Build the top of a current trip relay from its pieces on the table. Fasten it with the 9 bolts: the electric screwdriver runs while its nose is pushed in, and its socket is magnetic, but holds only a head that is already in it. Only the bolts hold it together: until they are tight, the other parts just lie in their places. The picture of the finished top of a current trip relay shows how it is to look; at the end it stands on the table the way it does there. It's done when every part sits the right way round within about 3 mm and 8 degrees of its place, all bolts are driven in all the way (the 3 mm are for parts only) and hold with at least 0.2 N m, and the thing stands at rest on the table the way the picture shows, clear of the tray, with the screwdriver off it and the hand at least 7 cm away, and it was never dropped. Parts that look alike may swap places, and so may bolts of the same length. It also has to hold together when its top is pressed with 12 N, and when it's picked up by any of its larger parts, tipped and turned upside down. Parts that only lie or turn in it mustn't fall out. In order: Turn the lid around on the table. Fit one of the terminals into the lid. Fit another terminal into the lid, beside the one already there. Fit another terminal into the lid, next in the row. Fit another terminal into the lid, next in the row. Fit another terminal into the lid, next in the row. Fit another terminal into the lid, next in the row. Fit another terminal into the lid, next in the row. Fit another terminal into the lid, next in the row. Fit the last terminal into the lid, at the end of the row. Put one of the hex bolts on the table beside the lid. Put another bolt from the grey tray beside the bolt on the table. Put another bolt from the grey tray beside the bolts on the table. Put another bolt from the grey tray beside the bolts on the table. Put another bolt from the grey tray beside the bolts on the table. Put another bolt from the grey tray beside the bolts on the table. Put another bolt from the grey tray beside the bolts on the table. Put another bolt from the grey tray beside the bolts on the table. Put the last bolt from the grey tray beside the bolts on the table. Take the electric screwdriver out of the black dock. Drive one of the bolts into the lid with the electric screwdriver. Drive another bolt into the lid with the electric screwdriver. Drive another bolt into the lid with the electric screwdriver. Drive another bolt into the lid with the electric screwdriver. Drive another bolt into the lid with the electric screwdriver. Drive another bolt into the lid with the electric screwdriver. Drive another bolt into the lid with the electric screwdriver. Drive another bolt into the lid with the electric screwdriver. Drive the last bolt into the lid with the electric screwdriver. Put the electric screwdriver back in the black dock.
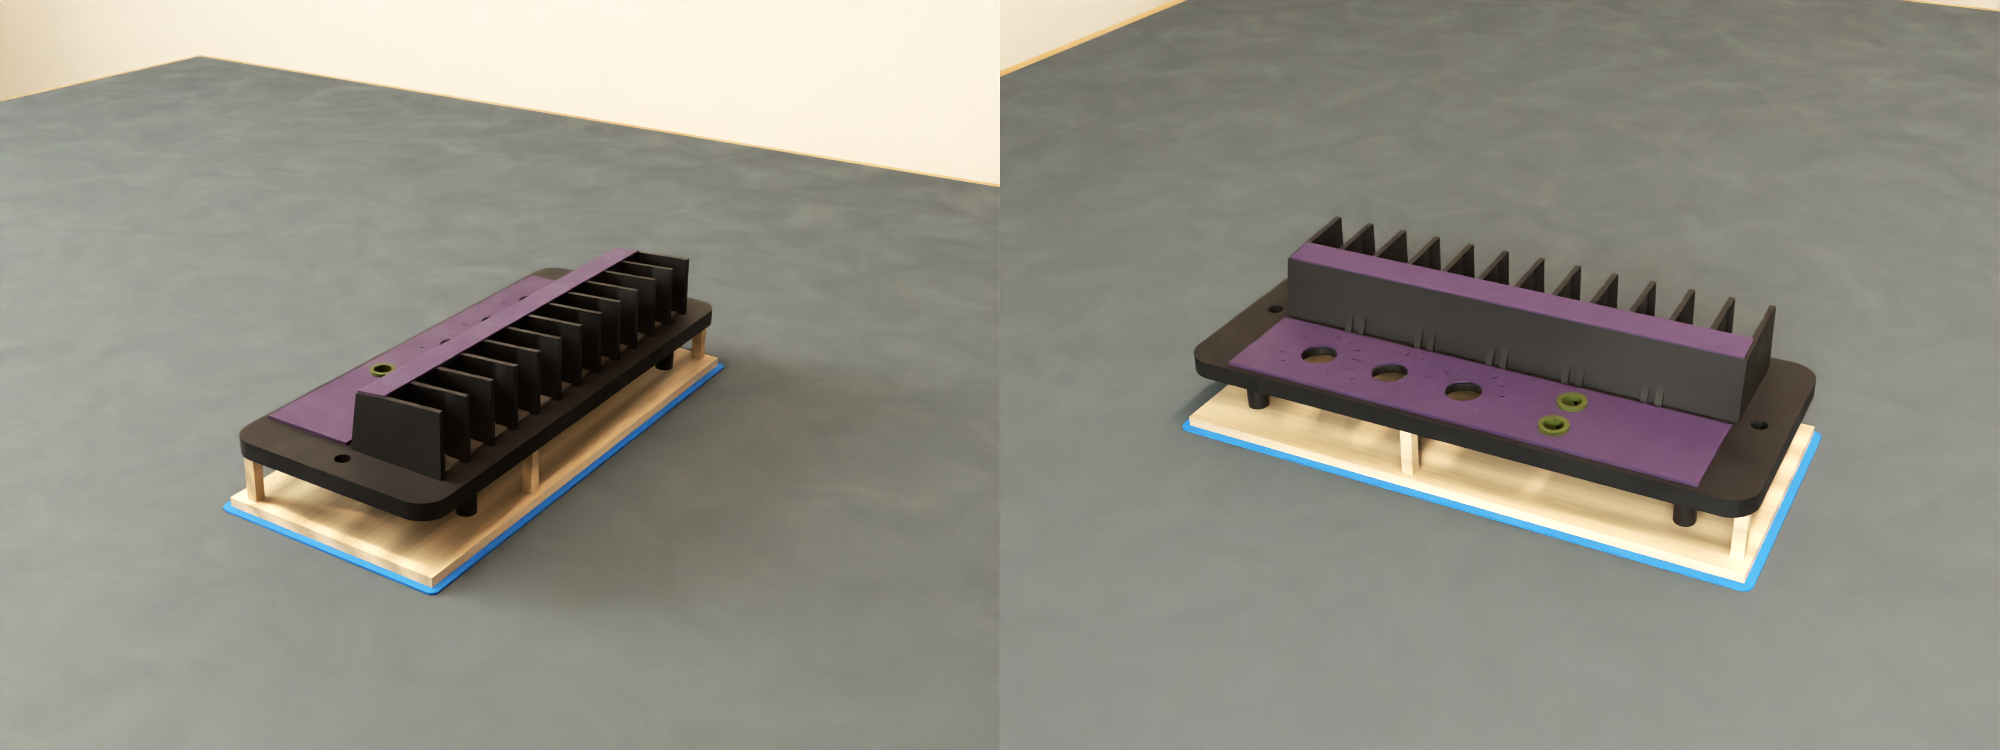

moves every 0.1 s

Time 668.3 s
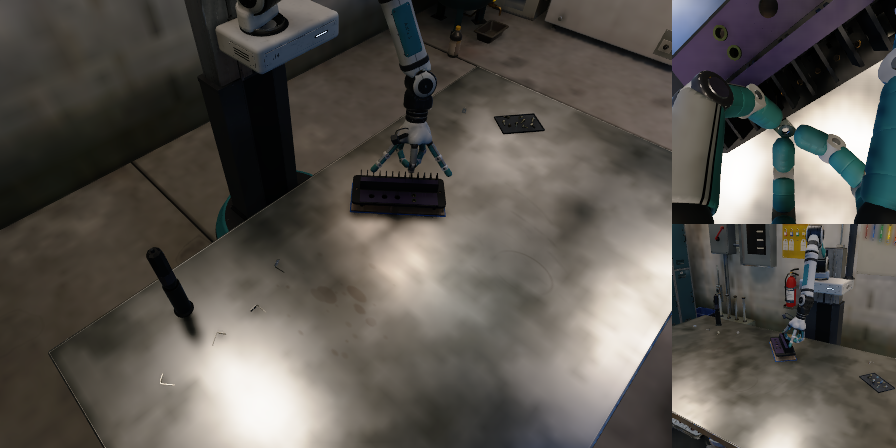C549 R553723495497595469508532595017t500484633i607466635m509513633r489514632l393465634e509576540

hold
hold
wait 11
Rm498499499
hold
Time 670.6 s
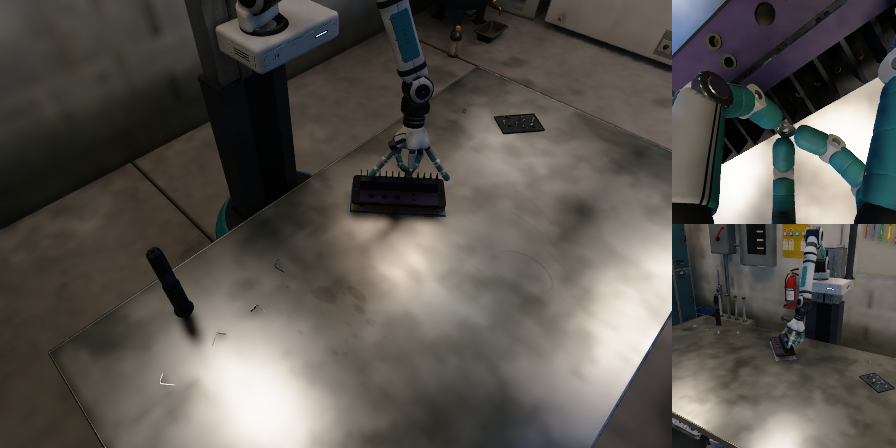C549 R552726493498595469507531595017t500484633i607466635m509513632r489514632l393465634e509578538

R499502499
R499502499
R499501500
hold
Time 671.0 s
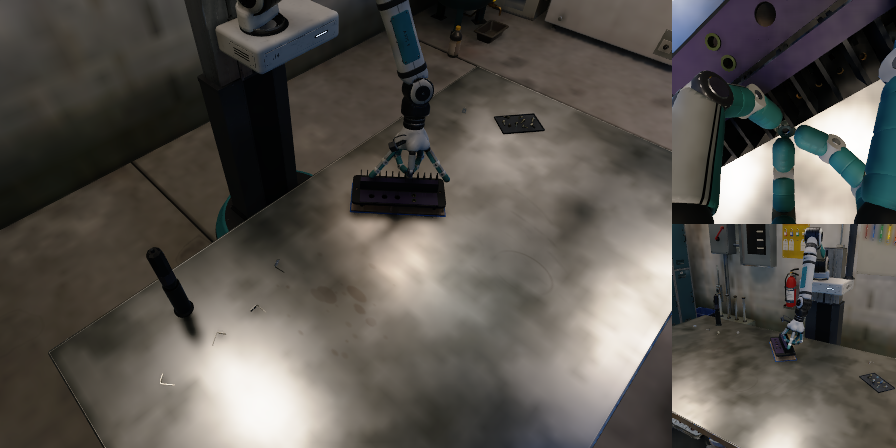C549 R552727493498595469507531595017t500484633i607465634m509513632r489514632l393465634e509579538

R498500501r503498498
hold
hold
hold
hold
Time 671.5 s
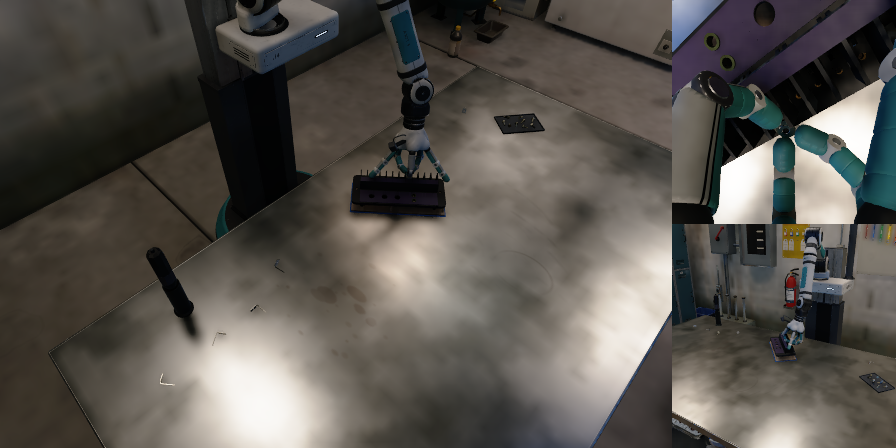C549 R552727493498595469507531595017t500484633i607465634m510513633r490514633l393465634e509579538

Rr502497497
hold
R499500500i499500501
R500500500l501501501
Ri498501501
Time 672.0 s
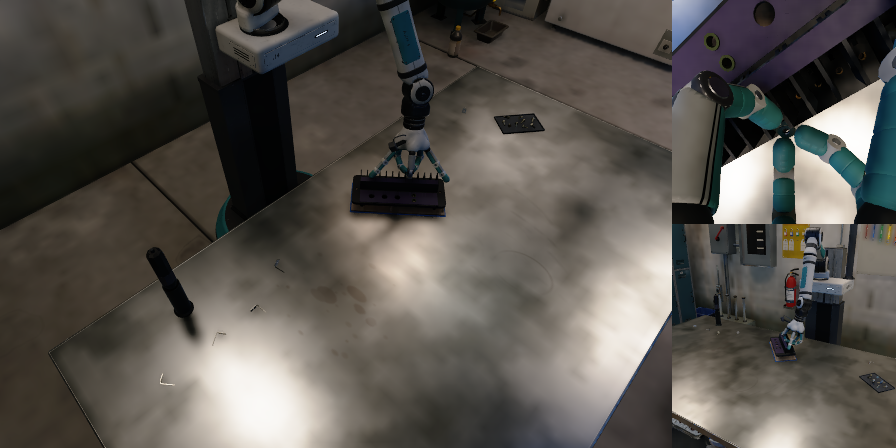C549 R552727493497595469507531595017t500484632i607465634m509514633r489514633l393465634e509579538

R499501500i498501502l502501501
R499501500500502499500
R499502500500504499500i495502504l501500501
R498501501500506499500i497502503l505501503
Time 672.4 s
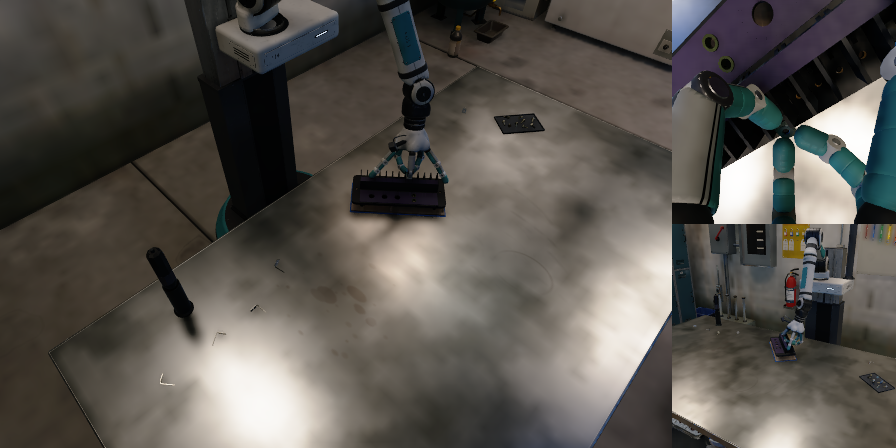C549 R552727493497595469509531595017t500484632i607463634m509514633r489514632l395466636e510579538

R498501502500506499500i497503503l506502504
Ri497504503l503501502
R499501501t500502499m498498498l504501502
R499500500501498499500l503501502
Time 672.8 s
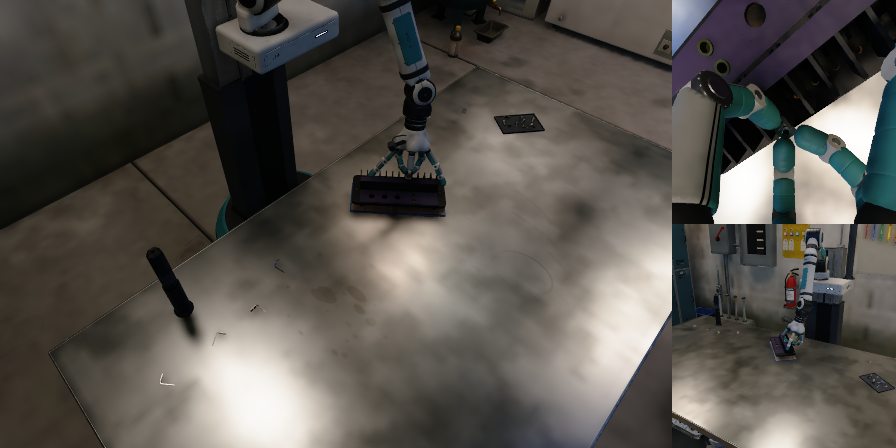C549 R552728493495595469514532594018t500484632i607464634m509513633r489514632l400467639e510580538

R498500500501494499500i496502504l504501502
R499500499500492499500i494502504
R500500499500491499500i494500504
R500500498501491499500i495498503
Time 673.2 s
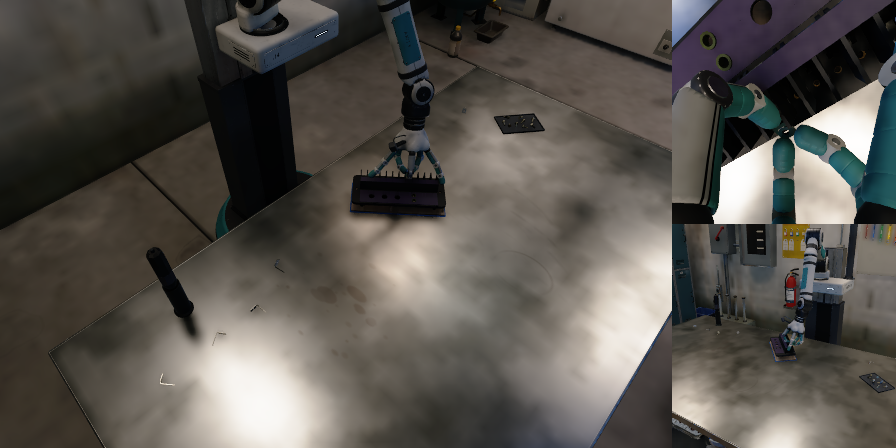C549 R552728493497595469506532595018t500484633i608470634m509513633r489514632l404468641e510579538

R501501497501491498500
hold
Rm499498498
R500501496501499497500
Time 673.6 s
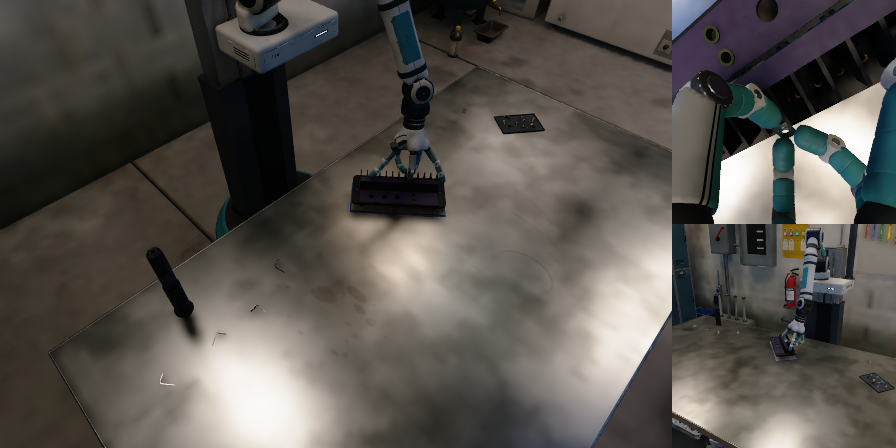C549 R552727493497595468501532595018t500483633i609473634m509513632r489514632l404468641e510579538

R499501497501502497500
R499501498501503497500
R499501498501502497500t500503498
hold
